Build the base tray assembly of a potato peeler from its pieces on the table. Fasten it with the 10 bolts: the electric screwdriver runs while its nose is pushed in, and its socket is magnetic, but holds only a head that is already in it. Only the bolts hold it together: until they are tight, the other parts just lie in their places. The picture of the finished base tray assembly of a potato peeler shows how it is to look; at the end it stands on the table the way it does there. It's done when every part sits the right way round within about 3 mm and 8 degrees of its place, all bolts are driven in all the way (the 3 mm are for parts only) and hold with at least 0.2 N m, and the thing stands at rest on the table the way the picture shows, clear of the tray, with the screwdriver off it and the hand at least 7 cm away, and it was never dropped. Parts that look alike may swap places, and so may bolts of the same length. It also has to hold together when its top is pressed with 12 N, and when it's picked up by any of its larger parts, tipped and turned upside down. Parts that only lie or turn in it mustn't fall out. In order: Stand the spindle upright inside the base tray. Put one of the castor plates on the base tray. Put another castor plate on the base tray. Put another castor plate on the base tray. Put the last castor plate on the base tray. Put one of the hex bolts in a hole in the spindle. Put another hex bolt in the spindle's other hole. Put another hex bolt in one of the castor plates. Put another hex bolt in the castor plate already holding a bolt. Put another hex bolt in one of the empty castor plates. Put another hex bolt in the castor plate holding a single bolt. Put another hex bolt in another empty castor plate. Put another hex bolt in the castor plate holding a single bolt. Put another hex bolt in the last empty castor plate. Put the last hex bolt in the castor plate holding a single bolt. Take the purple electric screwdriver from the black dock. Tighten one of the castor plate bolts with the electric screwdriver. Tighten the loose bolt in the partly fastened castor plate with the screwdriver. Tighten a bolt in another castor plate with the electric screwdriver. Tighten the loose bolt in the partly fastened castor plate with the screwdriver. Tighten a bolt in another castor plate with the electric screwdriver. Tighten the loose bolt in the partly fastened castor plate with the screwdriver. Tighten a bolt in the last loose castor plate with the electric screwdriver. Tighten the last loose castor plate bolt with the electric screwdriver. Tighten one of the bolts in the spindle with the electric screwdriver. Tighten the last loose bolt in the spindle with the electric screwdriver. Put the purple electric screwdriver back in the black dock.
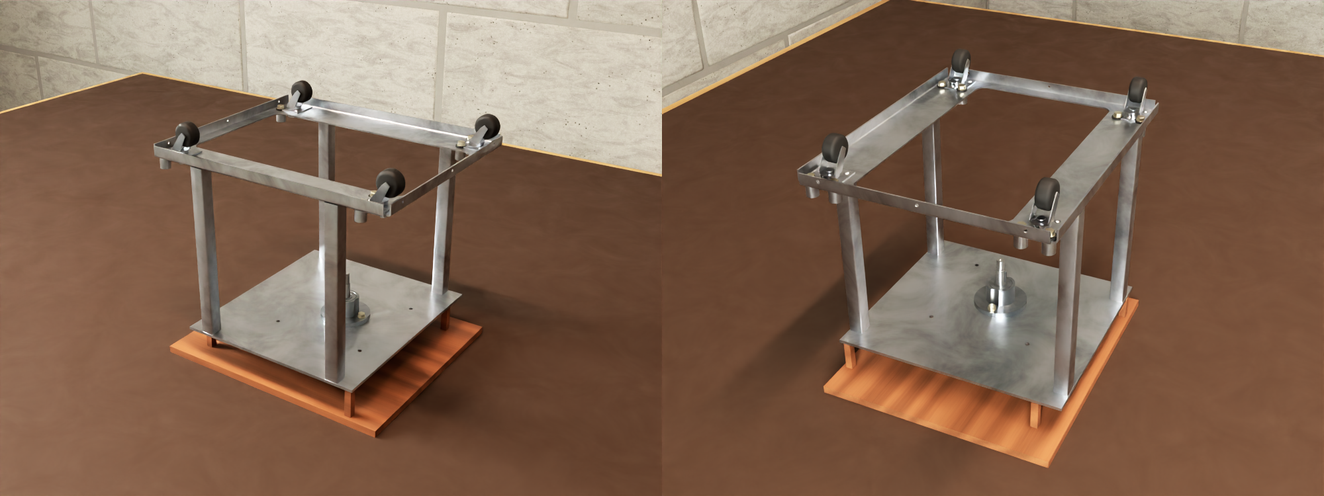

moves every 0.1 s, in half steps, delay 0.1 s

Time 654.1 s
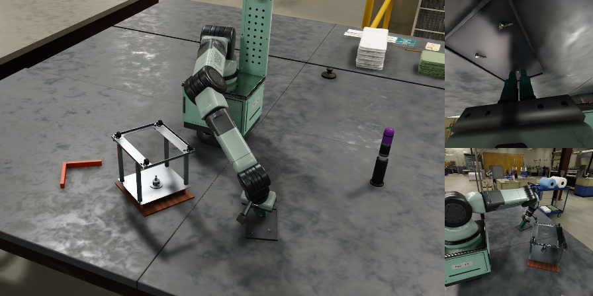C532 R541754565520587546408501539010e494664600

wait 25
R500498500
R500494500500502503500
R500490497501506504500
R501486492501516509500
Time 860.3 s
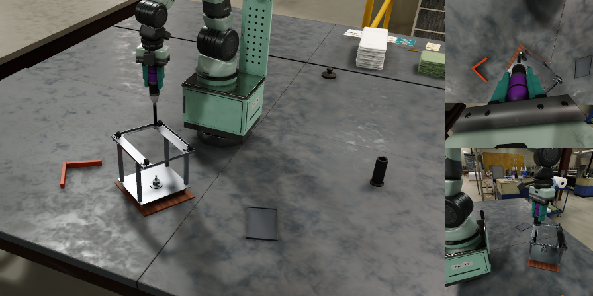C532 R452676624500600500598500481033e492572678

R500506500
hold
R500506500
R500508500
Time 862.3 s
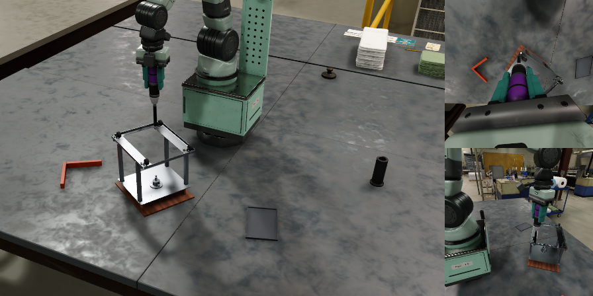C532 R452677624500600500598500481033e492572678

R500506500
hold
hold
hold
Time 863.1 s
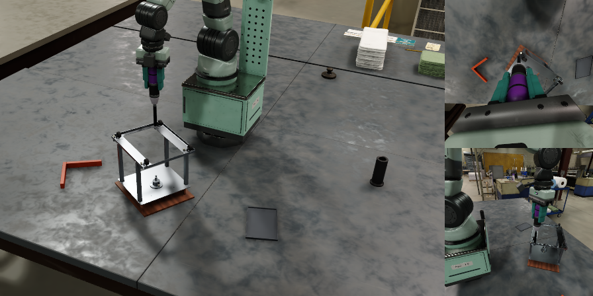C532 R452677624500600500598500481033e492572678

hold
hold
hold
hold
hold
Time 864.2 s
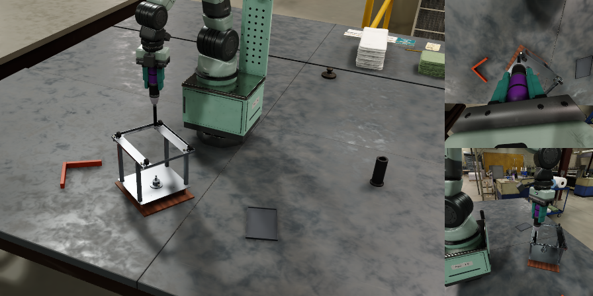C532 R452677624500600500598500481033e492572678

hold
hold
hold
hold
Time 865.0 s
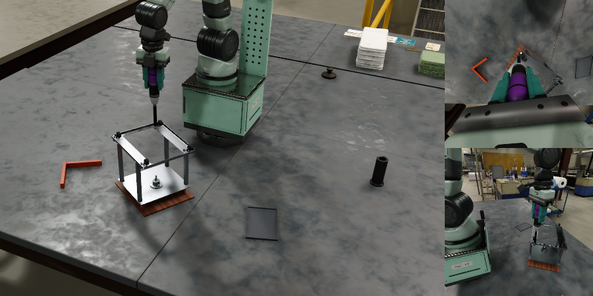C532 R452677624500600500598500481033e492572678

hold
hold
hold
hold
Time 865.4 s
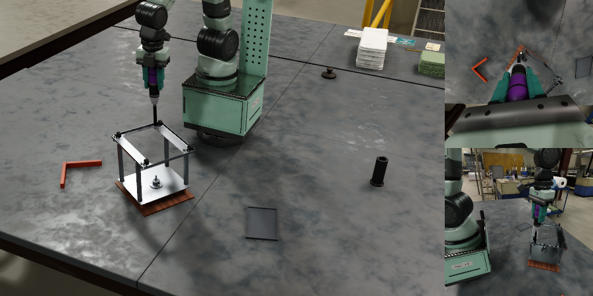C532 R452677624500600500598500481033e492572678

hold
hold
hold
hold
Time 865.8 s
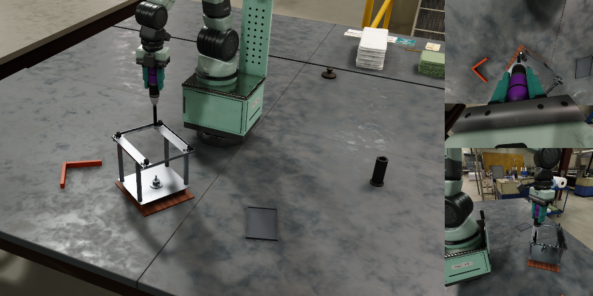C532 R452677624500600500598500481033e492572678

hold
hold
hold
hold
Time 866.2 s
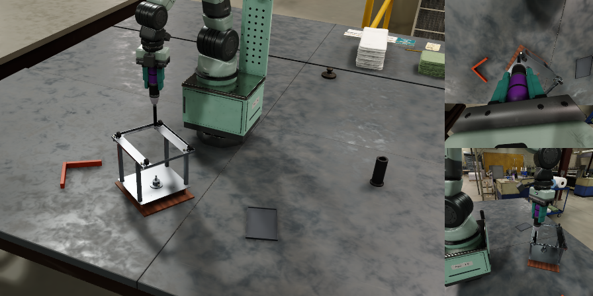C532 R452677624500600500598500481033e492572678

hold
hold
hold
hold
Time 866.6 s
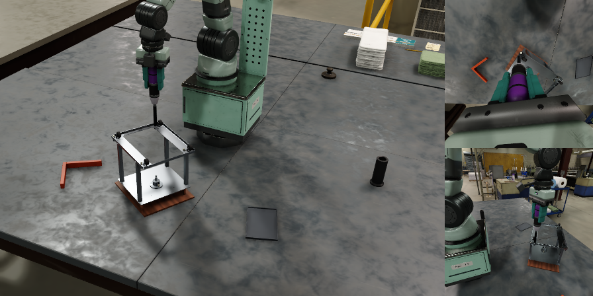C532 R452677624500600500598500481033e492572678

hold
hold
hold
hold
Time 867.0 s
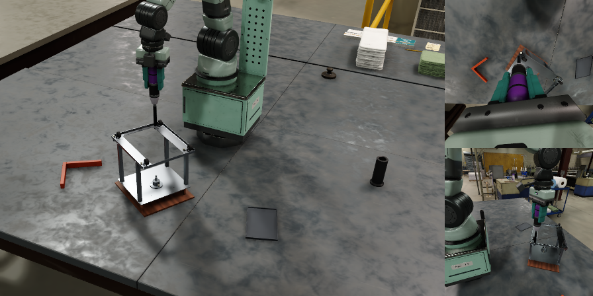C532 R452677624500600500598500481033e492572678

hold
hold
hold
R500500500
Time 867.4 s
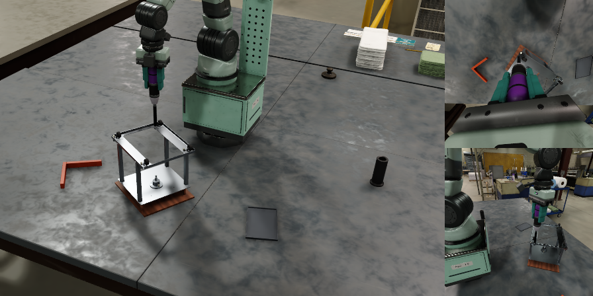C532 R452677624500600500598500481033e492572678

R500490500
R500476500
R503464500
R508458501
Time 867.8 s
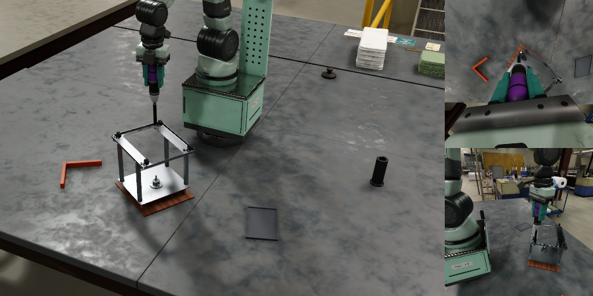C532 R453675624500600500598500481033e493572679

R514466502
R517478503
R514488502
hold
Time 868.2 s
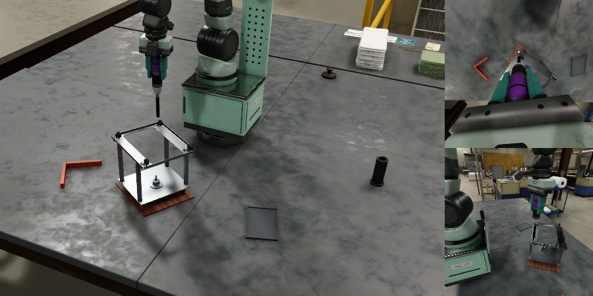C532 R455668624500600500598500481033e496571683

hold
R500498500
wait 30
R501500502
R502504506
R500508510
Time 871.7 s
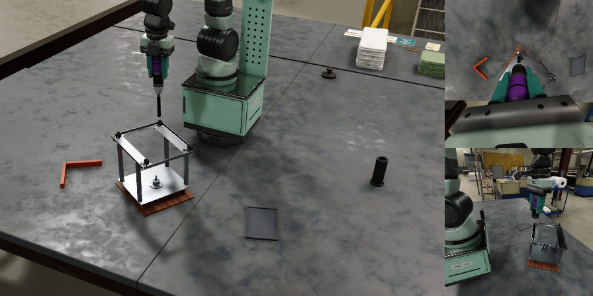C532 R456668624500600500598500481033e497571684

R501510512
R501510509
R501512504
R500512503
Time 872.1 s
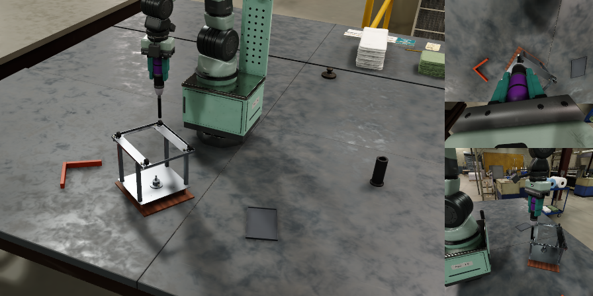C532 R456671627500600500598500481033e497571684

R500510500
R500508500
R500506500
hold
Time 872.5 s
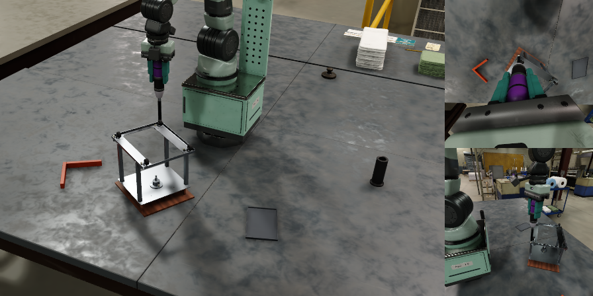C532 R456673627500600500598500481033e496571683

R500502500
R500502500
R500502500
hold
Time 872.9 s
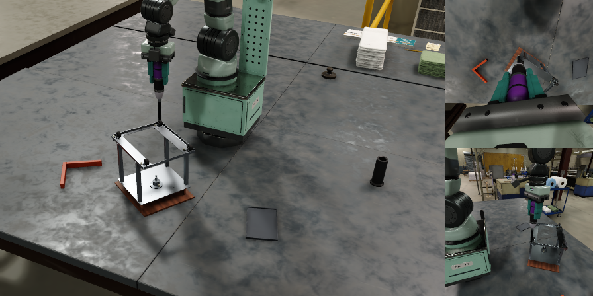C532 R456674627500600500598500481033e496571683

R500500500
R500500500
R500502500
hold
R500500500
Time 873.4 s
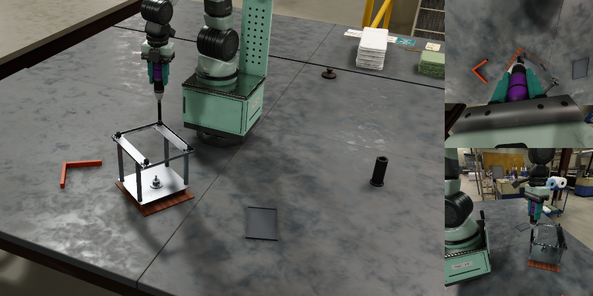C532 R456675627500600500598500481033e496571682

R500500500
hold
hold
hold
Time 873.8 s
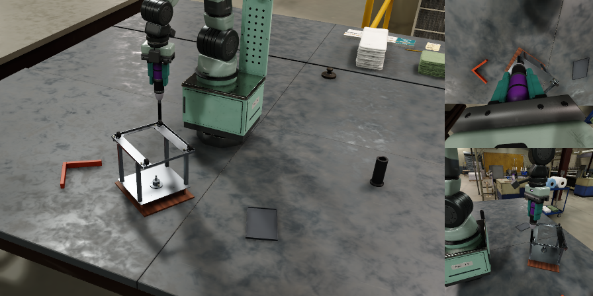C532 R456675627500600500598500481033e495571682

R499500498
hold
R497500500
R497500500
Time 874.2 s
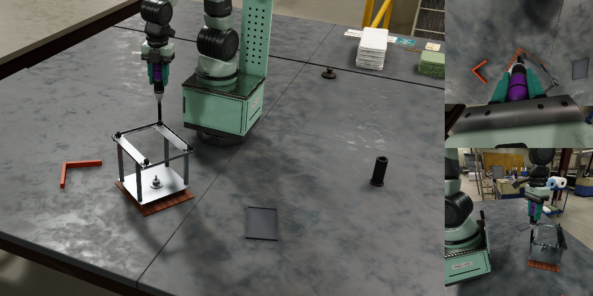C532 R456675627500600501598500481033e495571682

R496500498
R498500497
hold
hold
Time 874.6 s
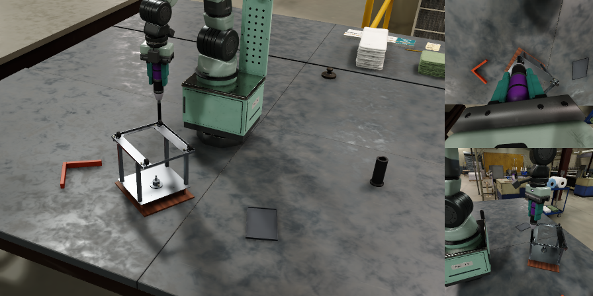C532 R456675626501600500598499481033e495571681

hold
hold
hold
hold
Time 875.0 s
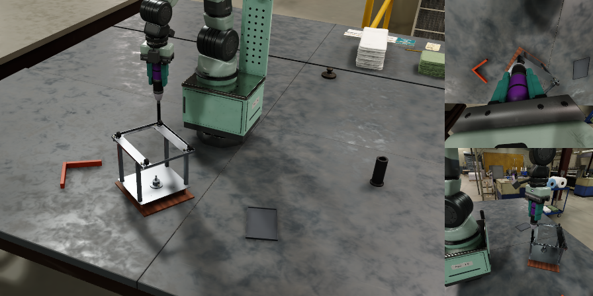C532 R455675626500600500598500481033e495571682

hold
R500500500
R500502500
R500504500
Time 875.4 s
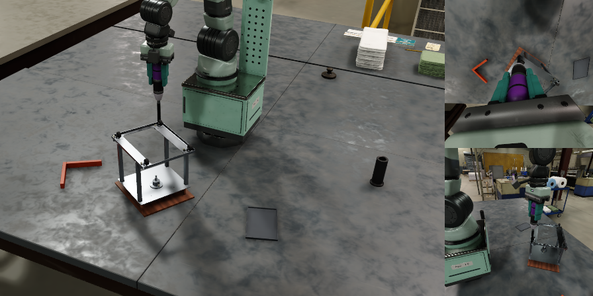C532 R456675626500600500598500481033e495571682

hold
hold
R500504500
hold
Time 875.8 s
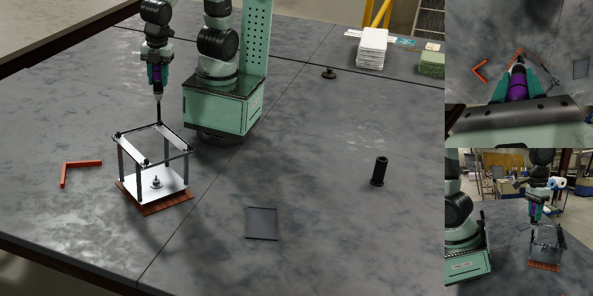C532 R456675626500600500598500481033e495571682

hold
hold
hold
hold
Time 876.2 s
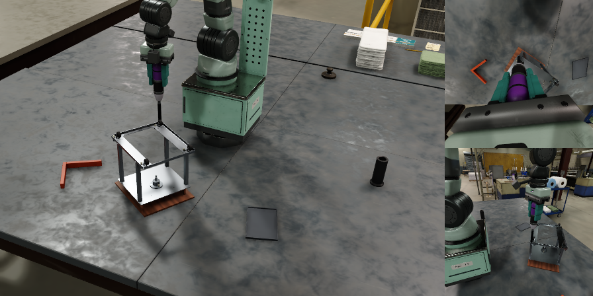C532 R456675626501600500598499481033e495571681

hold
hold
hold
hold
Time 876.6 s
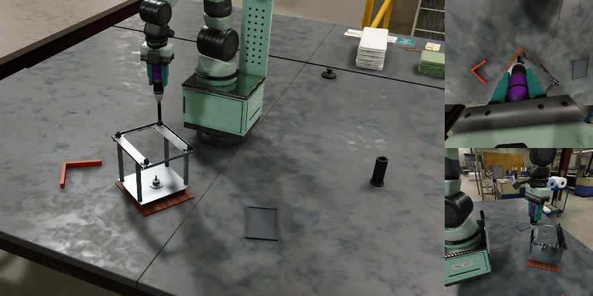C532 R456675626501600500598499481033e495571681

hold
R497500500
R497498500
hold
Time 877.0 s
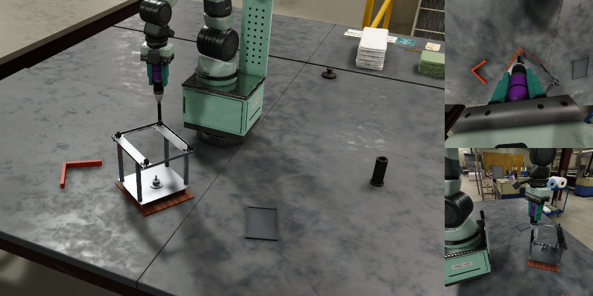C532 R456675626501600500598499481033e495571681

R500498500
hold
hold
R500500500
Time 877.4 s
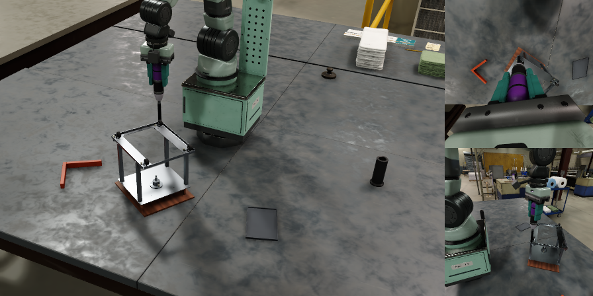C532 R456675626501600500598499481033e495571681

R501500502
R503500500
R503498500
hold
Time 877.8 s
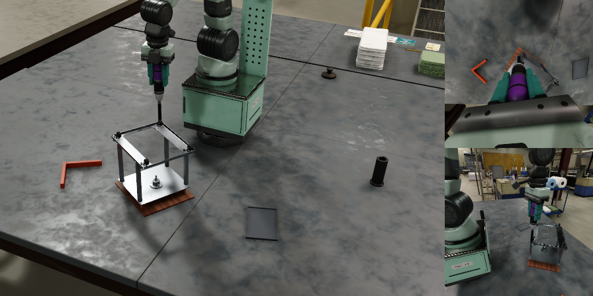C532 R456675626501600500598499481033e495571682

hold
R500500500
hold
hold
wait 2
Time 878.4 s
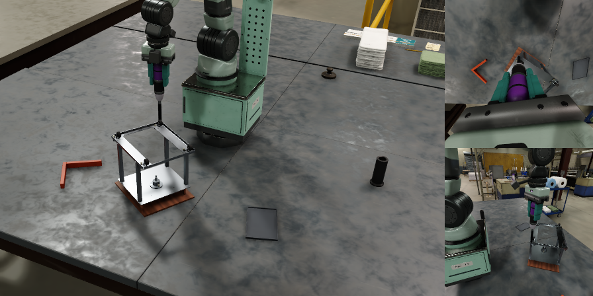C532 R456675626500600500598500481033e495571682

hold
hold
hold
hold
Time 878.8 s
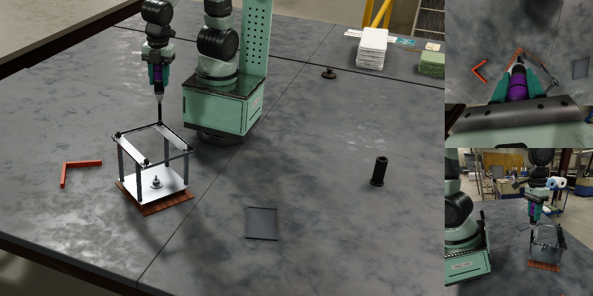C532 R456675626500600500598500481033e495571682

hold
hold
hold
R500504500
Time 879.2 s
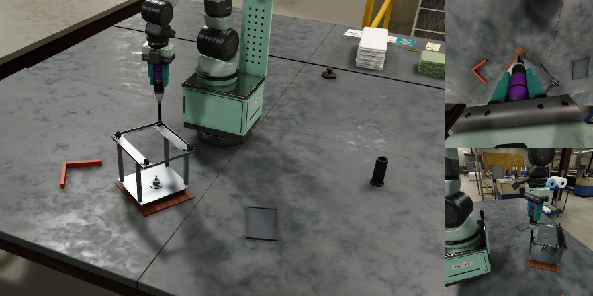C532 R456675626500600500598500481033e495571682

hold
R500506500
hold
R500506500
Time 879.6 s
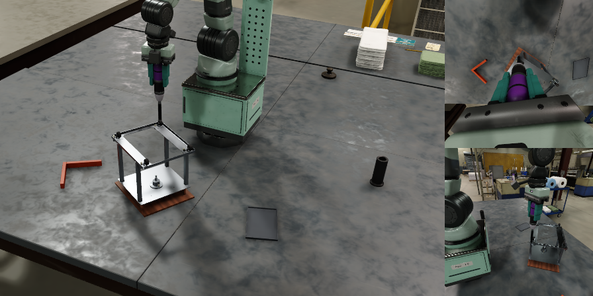C532 R456676626500600500598500481033e495571682

hold
R500506500
hold
R500506500
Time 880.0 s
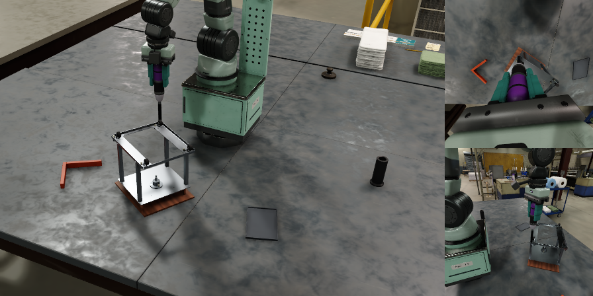C532 R456676626500600500598500481033e495571681

hold
R500506500
hold
R500506500
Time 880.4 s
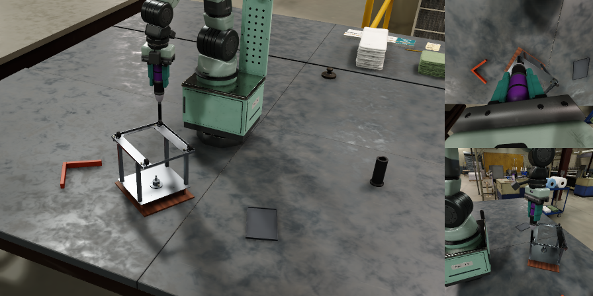C532 R456676626500600500598500481033e495571681

hold
R500508500
hold
hold
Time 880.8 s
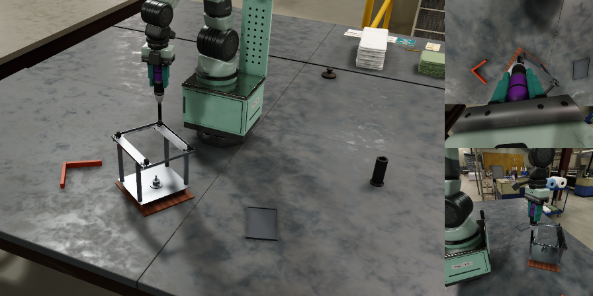C532 R456677626500600500598500481033e495571681

hold
hold
hold
hold
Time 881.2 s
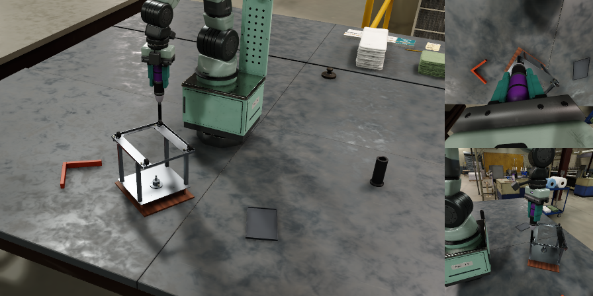C532 R456677626500600500598500481033e495571681

R500506500
R500508500
hold
hold
